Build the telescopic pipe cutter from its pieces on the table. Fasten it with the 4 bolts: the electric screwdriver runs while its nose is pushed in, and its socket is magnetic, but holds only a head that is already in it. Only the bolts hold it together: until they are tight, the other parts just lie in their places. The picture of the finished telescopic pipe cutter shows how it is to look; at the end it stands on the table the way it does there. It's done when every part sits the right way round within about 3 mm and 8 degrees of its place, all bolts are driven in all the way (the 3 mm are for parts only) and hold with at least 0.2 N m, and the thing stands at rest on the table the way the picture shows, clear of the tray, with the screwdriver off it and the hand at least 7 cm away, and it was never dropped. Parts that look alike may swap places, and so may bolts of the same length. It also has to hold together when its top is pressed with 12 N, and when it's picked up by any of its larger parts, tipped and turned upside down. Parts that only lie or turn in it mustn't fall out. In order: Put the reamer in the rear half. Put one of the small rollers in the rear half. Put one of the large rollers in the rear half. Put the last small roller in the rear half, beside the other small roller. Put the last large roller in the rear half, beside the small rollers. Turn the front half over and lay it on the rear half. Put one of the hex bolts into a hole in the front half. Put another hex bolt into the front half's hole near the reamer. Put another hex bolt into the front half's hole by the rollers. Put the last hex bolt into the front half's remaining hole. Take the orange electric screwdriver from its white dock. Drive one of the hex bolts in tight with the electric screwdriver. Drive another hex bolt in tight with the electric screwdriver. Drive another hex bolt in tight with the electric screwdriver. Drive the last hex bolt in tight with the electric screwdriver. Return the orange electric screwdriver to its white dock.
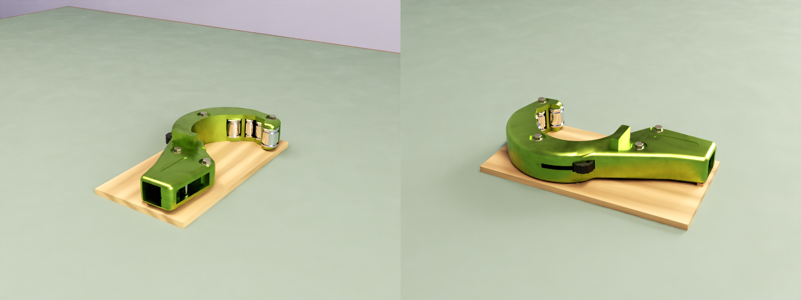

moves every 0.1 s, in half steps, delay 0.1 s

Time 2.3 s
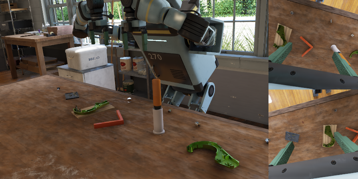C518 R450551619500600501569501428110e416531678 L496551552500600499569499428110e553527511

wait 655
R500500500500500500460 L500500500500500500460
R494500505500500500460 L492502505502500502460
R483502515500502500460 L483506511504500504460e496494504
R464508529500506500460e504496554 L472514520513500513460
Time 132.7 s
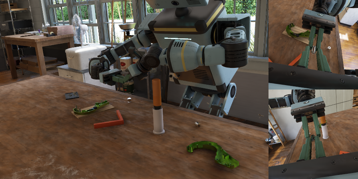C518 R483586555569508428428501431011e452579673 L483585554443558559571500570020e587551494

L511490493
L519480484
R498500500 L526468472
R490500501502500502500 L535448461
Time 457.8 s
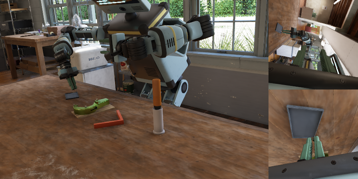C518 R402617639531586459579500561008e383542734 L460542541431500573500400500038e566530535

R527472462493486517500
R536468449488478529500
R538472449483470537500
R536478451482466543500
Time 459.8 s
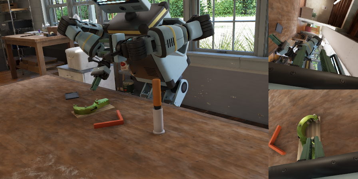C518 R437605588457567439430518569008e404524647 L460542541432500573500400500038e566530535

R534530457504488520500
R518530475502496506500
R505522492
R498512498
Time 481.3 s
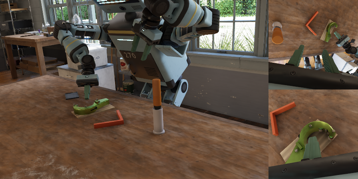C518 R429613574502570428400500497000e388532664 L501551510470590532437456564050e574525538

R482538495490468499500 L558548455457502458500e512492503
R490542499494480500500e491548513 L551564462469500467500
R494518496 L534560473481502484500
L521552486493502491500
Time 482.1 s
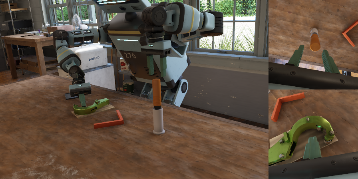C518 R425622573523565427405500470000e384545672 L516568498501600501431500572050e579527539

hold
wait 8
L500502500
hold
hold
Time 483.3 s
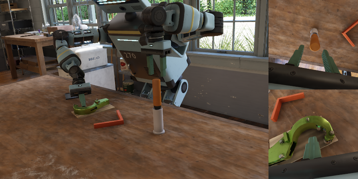C518 R426622573523565427404500470000e384545671 L516568498501600501431500572050e579527539

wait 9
L498506500
L498514502
L498528500
L498544498
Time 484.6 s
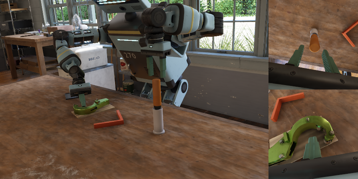C518 R426622573523565427404500470000e384545671 L516569498501600501431500572050e579528539

L498562500
L498572504498500500492
L500564502
L500548500
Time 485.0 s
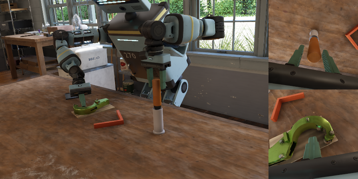C518 R426622573523565427404500470000e384545671 L515582499501600500431501572048e580532538

L500530500
L502514500
L502504500
hold
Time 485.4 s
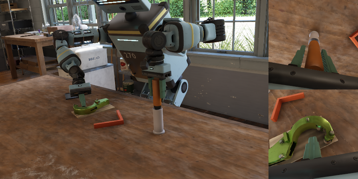C518 R426622573523565427404500470000e384545671 L516589499501600500431501572042e581535538

L500500500502500500460
L500500500502500500460
L500500500500500500460
hold
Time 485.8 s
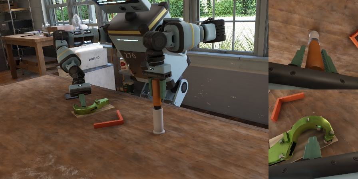C518 R426622573523565427404500470000e384545671 L516589499501600501431500572042e581535538

hold
L500500498500498500467
hold
L502500496498500500500
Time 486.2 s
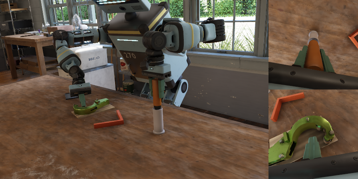C518 R425622573523565427404500470000e384545671 L515589499501600501431500572032e581535538

hold
hold
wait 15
L502496496
L502490496
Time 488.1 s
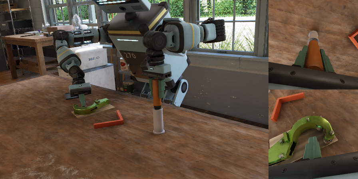C518 R425622573523565427404500470000e384545671 L515589499500600501431499572032e581535538

L502478496
L504464496
L502452498
L500444502
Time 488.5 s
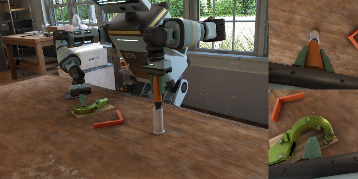C518 R426622573523565427404500470000e384545671 L516584498501600500431500572032e581534538

L498440502
L496442502
L496444502e490474501
L498442500
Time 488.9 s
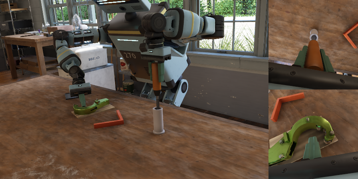C518 R426622573523565427404500470000e384545671 L516572499501600500431500572032e579531538

L491446509
L475458530500498500500
L458466553500496500500
L442470570500492500500
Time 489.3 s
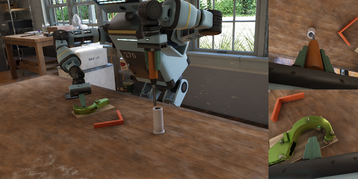C518 R426622573523565427404500470000e384545671 L512562503501600500430500571032e577526539

L434476577500490500500
L433482581500486500500e464470497
L435486583500484500500
L437486583502484500500
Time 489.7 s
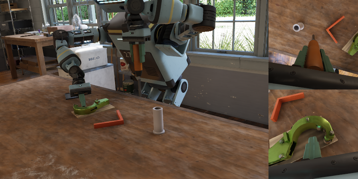C518 R425622573523565427404500470000e384544671 L498557520501600499424501565032e570521538

L437490583502484500500e452470502
L435488581500484500500
L433490581500484500500
L431496581500484500500
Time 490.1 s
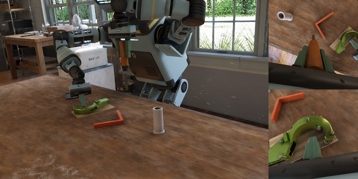C518 R426622573523565427404500470000e384545671 L483554538501600499416501555032e560514538

L431500583500484500500
L435502583500484500500
L437504581500484502500e429490512
L434508577502484502500
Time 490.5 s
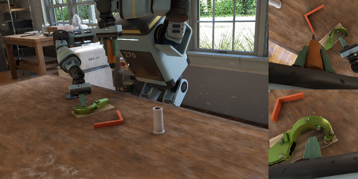C518 R425622573523565427404500470000e384544671 L468555556501600499410501544032e544508540

L432514575502484500500
L434518573500484500500
L438528573500486500500
L440536571500490502500e427494530
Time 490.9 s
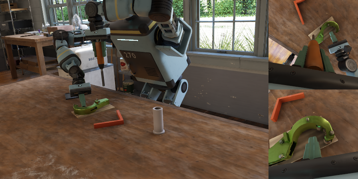C518 R425622573523565427404500470000e384545671 L453559573501600500405501533032e526507544

L449544560500492502500
L466548543
L482544527
L493526511500500500500
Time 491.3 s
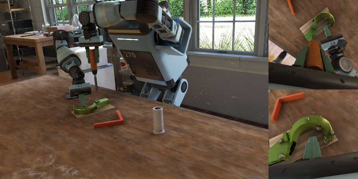C518 R425622573523565427404500470000e384545671 L443569585500600499404500528032e512508550

L500512502
hold
hold
hold
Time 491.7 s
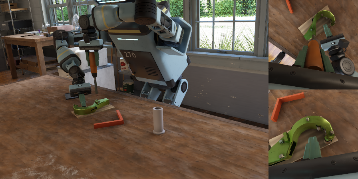C518 R426622573523565427404500470000e384545671 L443572585500600499404500528032e510509550

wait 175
L500500502
R498504500 L502504502
R498508502e497516508 L502512506
R498510502 L499518510
R498508500 L497522512
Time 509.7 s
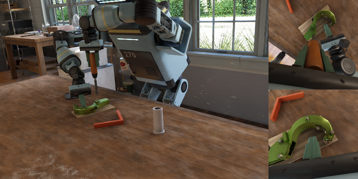C518 R425623573523565427405500470000e384546672 L443573586500600499404500528032e510510550

R500508500e498518506 L497520508
R500506500 L500514502
R502508502 L502510500
R502510500 L500506500
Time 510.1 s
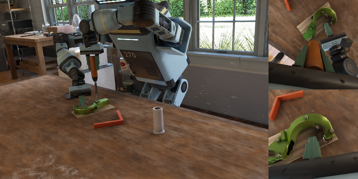C518 R425624573523564427405500470000e383549673 L443578588500600499404500528032e508512550

L498504500
R500510502 L498504500
L500504498
L500504498
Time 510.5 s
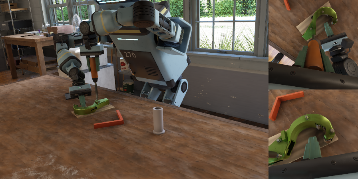C518 R425624573523564427405500470000e383550673 L443579588500600499404500528032e508512550

L500506498
L500508498
L500514498
L500516498
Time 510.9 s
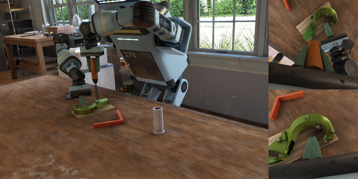C518 R425624573523564427405500470000e383550673 L443580588500600499404500528032e508513550

L500516500
L500516500
hold
hold
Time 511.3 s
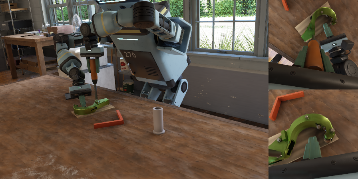C518 R425624573523564427405500470000e383550674 L442581588498600499404498528032e508513549

hold
hold
hold
hold
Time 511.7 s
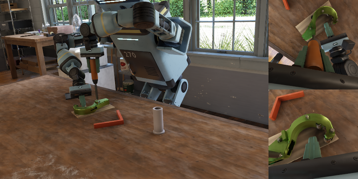C518 R426624573523564427405500470000e383550673 L443581588499600500404499528032e508514549

L504514498
L508510497
L506506497
L502498496
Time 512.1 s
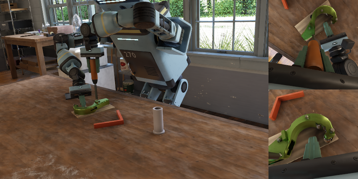C518 R425624573523564427405500470000e383550674 L443581588499600501404499528032e509514549

L500494500
L502490500
L500488500
L498488500
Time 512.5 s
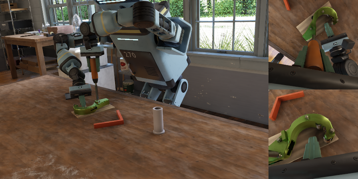C518 R425624573523564427405500470000e383550674 L443580588500600499404500528032e508513550

L498492500
hold
L500498500
hold
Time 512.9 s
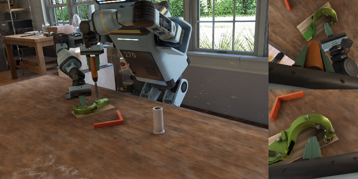C518 R425624573523564427405500470000e383550674 L443578588500600499404500528032e508512550

hold
hold
hold
hold
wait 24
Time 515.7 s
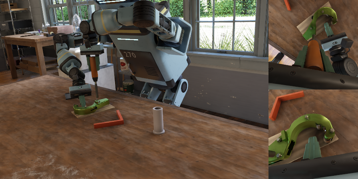C518 R425624573523564427405500470000e383550674 L443578588500600499404500528032e508512550

hold
hold
hold
hold
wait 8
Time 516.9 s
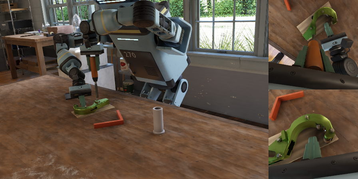C518 R425624573523564427405500470000e383550674 L443578588500600499404500528032e508512550

hold
hold
hold
hold
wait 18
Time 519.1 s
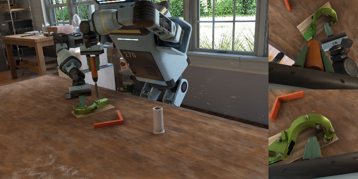C518 R425624573523564427405500470000e383550674 L443578588500600499404500528032e508512550

hold
hold
hold
hold
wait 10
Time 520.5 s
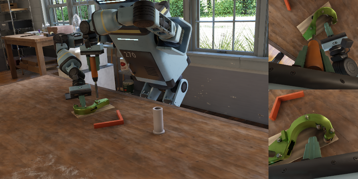C518 R425624573523564427405500470000e383550674 L443578588500600499404500528032e508512550

hold
hold
hold
hold
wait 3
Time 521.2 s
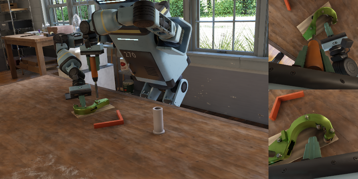C518 R425624573523564427405500470000e383550674 L443578588500600499404500528032e508512550

hold
hold
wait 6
L498500500
L498502502
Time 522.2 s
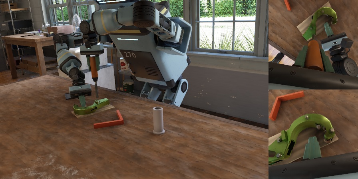C518 R425624573523564427405500470000e383550674 L443578588500600499404500528032e508512550

L498504502
L498506500
L498506500
L500506500
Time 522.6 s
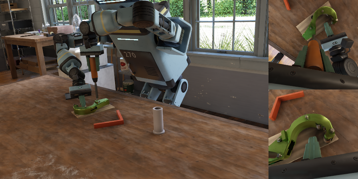C518 R425624573523564427405500470000e383550674 L443579588500600499404500528032e508513550

L500506498
L500506498
L500510498
L500514498e500500502
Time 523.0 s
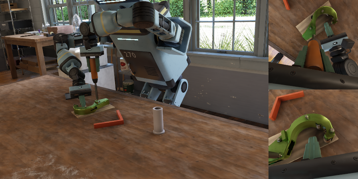C518 R425624573523564427405500470000e383550674 L443580588500600500404500528032e508513550

L500516498
L500516498
L500516498
hold
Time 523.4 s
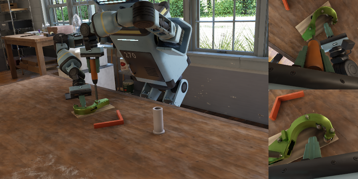C518 R425624573523564427405500470000e383550674 L442581588499600499404499528032e508513550

hold
hold
hold
hold
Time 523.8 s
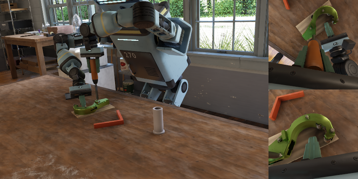C518 R426624573523564427405500470000e383550673 L443581588500600500404500528032e508513550

hold
L504514496
L502510494
L498502494
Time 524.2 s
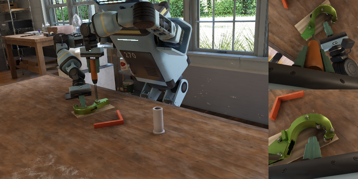C518 R425624573523564427405500470000e383550673 L443581588499600501404499528032e508514550

L498494498
L502488500
L504486500
L500486498
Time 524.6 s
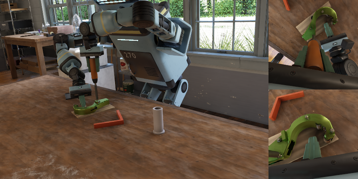C518 R425624573523564427405500470000e383550673 L443580588500600499404500528032e508512550

L498492498
hold
L500498500
hold
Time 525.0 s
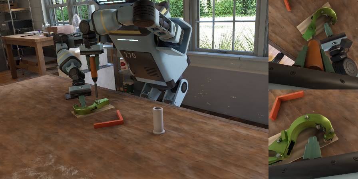C518 R425624573523564427405500470000e383550673 L443578588500600499404500528032e508512550

hold
hold
hold
hold
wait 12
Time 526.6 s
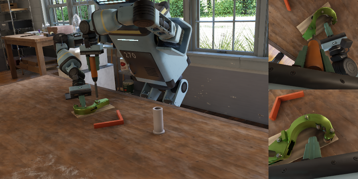C518 R425624573523564427405500470000e383550673 L443578588500600499404500528032e509512550

hold
hold
hold
hold
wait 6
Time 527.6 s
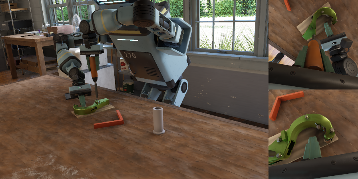C518 R425624573523564427405500470000e383550674 L443578588500600499404500528032e509512550

hold
hold
hold
hold
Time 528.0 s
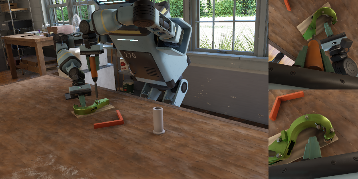C518 R425624573523564427405500470000e383550674 L443578588500600499404500528032e509512550

hold
hold
hold
hold
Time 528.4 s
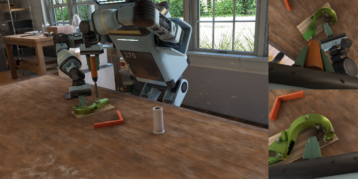C518 R425624573523564427405500470000e383550674 L443578588500600499404500528032e509512550

hold
hold
hold
hold
hold
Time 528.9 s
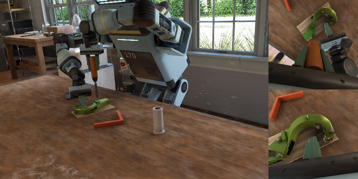C518 R425624573523564427405500470000e383550674 L443578588500600499404500528032e509512550

hold
hold
hold
hold
hold
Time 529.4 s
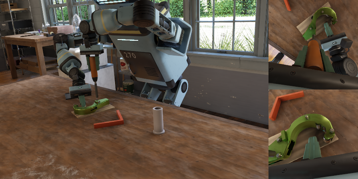C518 R425624573523564427405500470000e383550674 L443578588500600499404500528032e509512550

hold
hold
hold
hold
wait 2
